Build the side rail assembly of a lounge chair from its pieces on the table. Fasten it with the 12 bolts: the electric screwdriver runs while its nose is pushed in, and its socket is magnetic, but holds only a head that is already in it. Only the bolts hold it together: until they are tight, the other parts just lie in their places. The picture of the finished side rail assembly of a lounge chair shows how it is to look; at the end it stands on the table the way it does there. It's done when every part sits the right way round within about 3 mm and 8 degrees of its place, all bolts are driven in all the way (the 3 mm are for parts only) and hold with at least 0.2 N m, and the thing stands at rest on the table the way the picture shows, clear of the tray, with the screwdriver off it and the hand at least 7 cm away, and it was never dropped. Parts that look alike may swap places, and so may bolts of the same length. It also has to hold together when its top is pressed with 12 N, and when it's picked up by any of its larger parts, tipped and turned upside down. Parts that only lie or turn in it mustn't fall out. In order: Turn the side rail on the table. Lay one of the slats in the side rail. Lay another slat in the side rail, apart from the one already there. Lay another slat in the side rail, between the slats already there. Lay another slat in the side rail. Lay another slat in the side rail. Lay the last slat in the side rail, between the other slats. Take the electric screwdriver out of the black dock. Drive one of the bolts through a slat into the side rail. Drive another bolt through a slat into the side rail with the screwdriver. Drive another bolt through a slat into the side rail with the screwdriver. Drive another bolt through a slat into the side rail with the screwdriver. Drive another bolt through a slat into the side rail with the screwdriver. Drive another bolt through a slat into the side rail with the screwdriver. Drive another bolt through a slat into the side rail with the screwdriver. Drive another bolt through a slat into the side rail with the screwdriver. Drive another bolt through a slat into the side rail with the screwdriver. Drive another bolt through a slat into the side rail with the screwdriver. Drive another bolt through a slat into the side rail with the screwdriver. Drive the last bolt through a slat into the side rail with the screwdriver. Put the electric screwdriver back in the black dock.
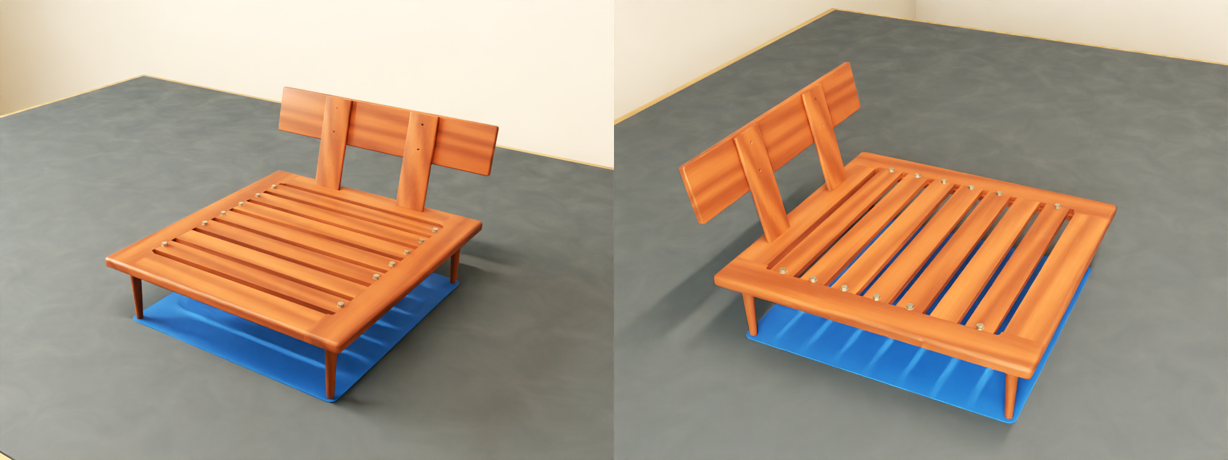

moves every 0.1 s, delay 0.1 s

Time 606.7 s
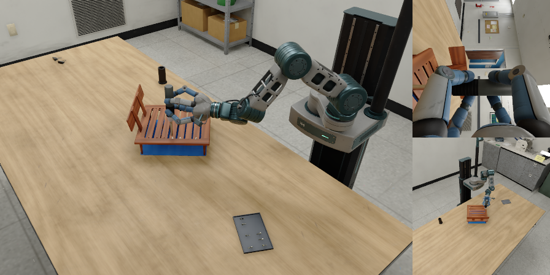C537 R463686549403500525518430569042t500469657i532500656m500530656r470500656e566632526

R501488496500499498500t499526487i468491482m493468482r540492474
R503484487498496495500t499526488i468491483m493468482r540492474
R506485476496492490500t499526488i468491483m493468482r540492474
R509494465494488486500t499526488i468491483m493468482r540492474
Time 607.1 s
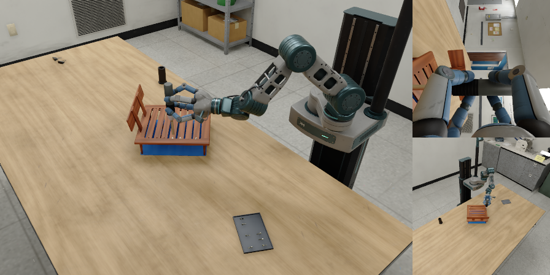C537 R465681543402508520509430571042t500469657i532500656m500530656r470500656e571622528

R509506458493486483500t499526487i468491482m493468482r540492474
R510517454493485482500t499526487i468491482m493468482r540492474
R511522452493484481500t499526487i468491482m493468482r540492474
R513524452492484481500t499526488i468491483m493468482r540492474
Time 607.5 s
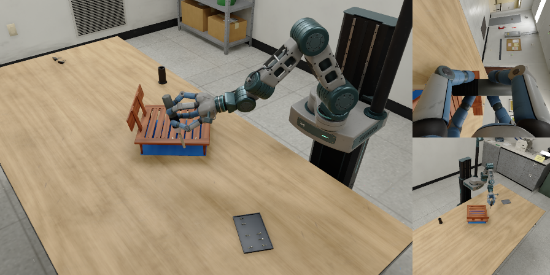C537 R469688524406533498477439576042t500469657i532500656m500530656r470500656e578612531

R514523453492485481500t499526488i468491483m493468483r540492474
R514524453492485481500t499526488i468491483m493468483r540492474
R511523452492484482500t499526488i468491483m493468483r540492474
R509524453492484482500t499526488i468491483m493468483r540492474
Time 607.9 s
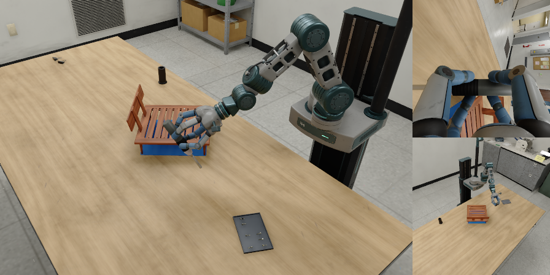C537 R474698504420555475448458574042t500469657i532500656m500530656r470500656e575611532

R509524454493485481500t499526488i468491483m493468483r540492474
R511524453493485481500t499526488i468491483m493468483r540492474
R511523452492485481500t499526488i468491483m493468483r540492474
R511524451492485481500t499526488i468491483m493469483r540492474
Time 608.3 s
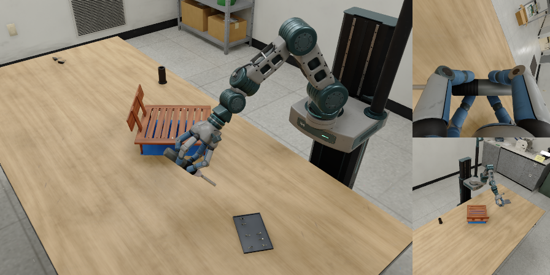C537 R479709483445569454425482563042t500469657i532500656m500530656r470500656e565615531

R512525451492485481500t499526488i468491483m493469483r540492474
R513525452492485482500t499526488i468491483m493469483r540492474
R511523454492485482500t499526488i468491483m493469483r540492474
R509522459493487483500t499526488i468491483m493469483r540492474
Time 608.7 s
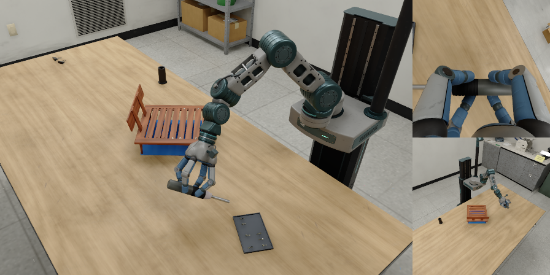C537 R485719463475574438412510546042t500469657i532500656m500530656r470500656e549626528

R507523465494489486500t499526488i468491483m493469483r540492474
R507523476495492490500t499526488i468491483m493469483r540492474
R505523488497495494500t499526488i468491483m493469483r540492474
R504519496t499526488i469491483m492469483r540492474
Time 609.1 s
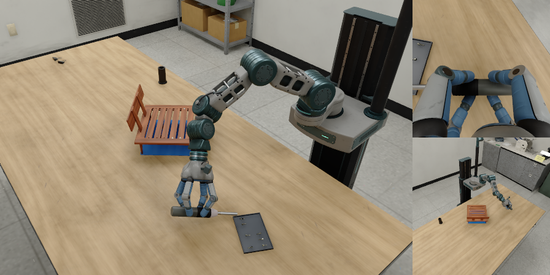C537 R488729452495573431410526534042t500469657i532500656m500530656r470500656e537640526

R503515500t499526488i469491483m492469483r540492474
R503510500t499526488i469491483m492469483r540492474
R501506501t499526488i469491483m492469483r540492474
R501503501t499526488i469491483m492469483r540492474
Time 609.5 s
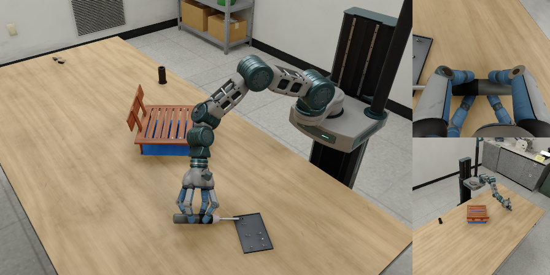C537 R489733452495572431410527534042t500469657i532500656m500530656r470500656e536642525

Rt499526488i469491483m492469483r540492474
R501501501t499526488i469491483m492469483r540492474
Rt499526488i469491483m492469483r540492474
Rt499526488i469491483m492469483r540491474
